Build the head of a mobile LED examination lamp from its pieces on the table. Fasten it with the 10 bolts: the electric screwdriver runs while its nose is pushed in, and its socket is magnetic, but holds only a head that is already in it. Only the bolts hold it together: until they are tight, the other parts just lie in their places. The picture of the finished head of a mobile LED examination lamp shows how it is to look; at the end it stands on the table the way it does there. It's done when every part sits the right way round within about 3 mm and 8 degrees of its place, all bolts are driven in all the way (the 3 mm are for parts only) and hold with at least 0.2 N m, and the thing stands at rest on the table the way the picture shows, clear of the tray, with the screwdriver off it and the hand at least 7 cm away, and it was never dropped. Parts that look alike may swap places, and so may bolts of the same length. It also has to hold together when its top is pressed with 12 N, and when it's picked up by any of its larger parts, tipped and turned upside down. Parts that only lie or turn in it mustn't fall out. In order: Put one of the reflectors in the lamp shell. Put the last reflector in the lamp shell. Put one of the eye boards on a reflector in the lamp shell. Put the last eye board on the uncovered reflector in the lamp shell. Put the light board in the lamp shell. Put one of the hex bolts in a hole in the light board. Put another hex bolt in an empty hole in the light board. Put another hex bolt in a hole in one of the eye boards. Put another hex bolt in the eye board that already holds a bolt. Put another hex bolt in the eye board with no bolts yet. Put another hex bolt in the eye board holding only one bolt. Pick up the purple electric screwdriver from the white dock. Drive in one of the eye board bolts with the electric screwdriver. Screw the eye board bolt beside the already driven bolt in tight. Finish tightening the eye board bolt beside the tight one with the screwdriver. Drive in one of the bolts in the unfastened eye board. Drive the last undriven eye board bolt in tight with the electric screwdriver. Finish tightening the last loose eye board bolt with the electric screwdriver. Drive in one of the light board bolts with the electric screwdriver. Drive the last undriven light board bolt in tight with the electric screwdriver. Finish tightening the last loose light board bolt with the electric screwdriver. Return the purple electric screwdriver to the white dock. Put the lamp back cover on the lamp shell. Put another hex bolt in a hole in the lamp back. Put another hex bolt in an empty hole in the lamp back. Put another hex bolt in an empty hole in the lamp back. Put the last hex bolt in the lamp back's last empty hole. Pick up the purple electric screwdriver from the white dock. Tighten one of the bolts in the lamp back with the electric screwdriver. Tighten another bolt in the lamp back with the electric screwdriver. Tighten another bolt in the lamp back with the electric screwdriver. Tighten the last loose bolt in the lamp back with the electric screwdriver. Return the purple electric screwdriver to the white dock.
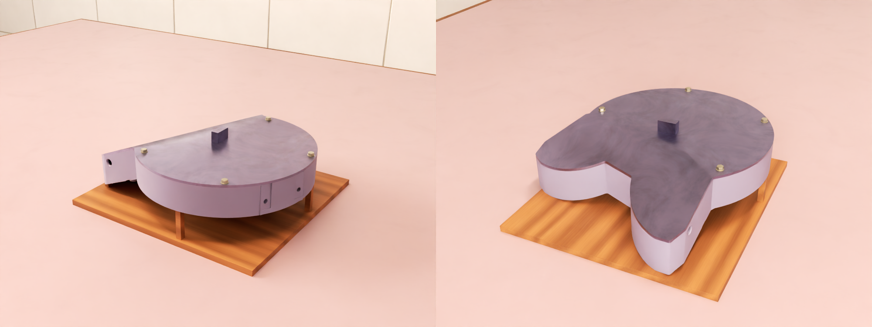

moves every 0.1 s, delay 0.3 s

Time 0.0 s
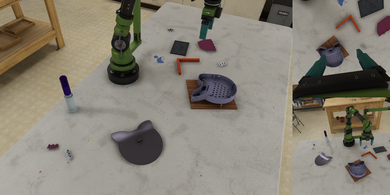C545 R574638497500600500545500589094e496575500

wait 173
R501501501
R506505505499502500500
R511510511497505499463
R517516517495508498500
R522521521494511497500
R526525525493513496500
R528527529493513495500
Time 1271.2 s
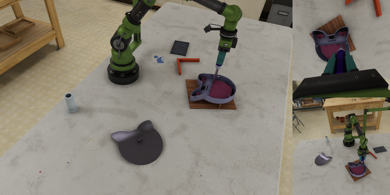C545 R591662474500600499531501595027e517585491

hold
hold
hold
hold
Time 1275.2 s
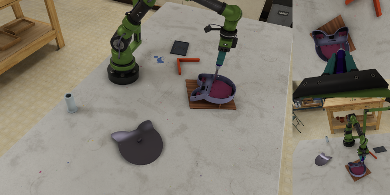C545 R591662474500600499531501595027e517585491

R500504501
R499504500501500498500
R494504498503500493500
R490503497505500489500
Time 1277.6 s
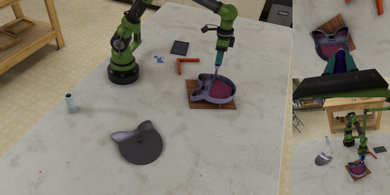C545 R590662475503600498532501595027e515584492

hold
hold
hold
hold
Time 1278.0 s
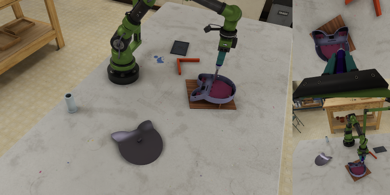C545 R591662474500600499532501595027e517585491

hold
hold
hold
hold
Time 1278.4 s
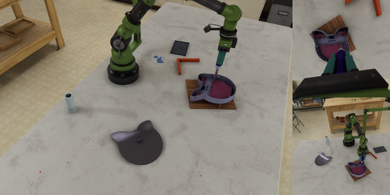C545 R591662474501600499532501595027e517585491

hold
hold
hold
hold
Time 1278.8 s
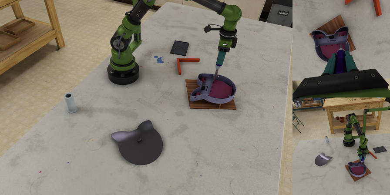C545 R591662474501600499532501595027e517585491

hold
hold
hold
hold
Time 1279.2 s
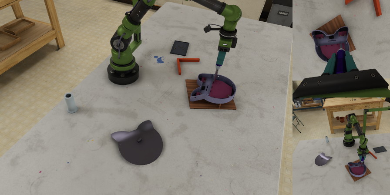C545 R591662474501600499532501595027e517585491

hold
R501500500
R501493501
R501486501
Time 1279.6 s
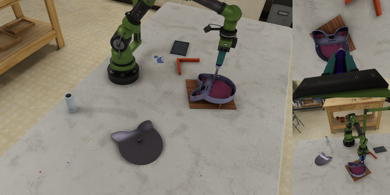C545 R591662474501600499532501595027e517585491

R503480499
R506481498
R505493498
R503504499
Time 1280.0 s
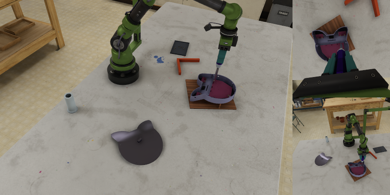C545 R591660475501600500531500595027e516584492

R501505500
hold
hold
hold
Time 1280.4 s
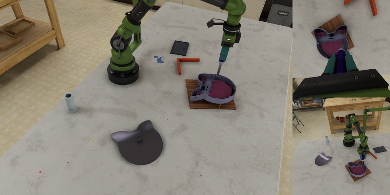C545 R593656474501600500532500595027e518585491

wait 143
R499500499501500499500
R494501496503500495500
R489501494505500492500
R487501493506500492500
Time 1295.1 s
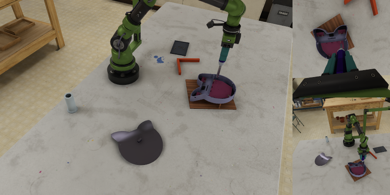C545 R593656474501600500531500595027e518585491

R486502493507500492500
R486502493507500491500
R487503494506500491500
R489506495505500492500
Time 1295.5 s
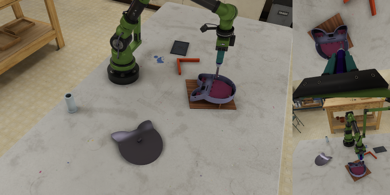C545 R589657472511599506531491595027e510581490

R492508496505500494500
R498508498
R501507500
R501504500
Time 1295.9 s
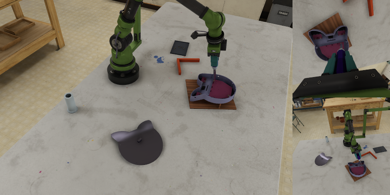C545 R583659469524596515529478593027e502578489

hold
hold
R500499500
hold
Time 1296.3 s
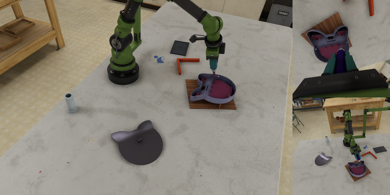C545 R583662469526595518528475593027e502578488

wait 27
R500499501500499500500
R500499501499499500500
hold
hold
hold
hold
hold
hold
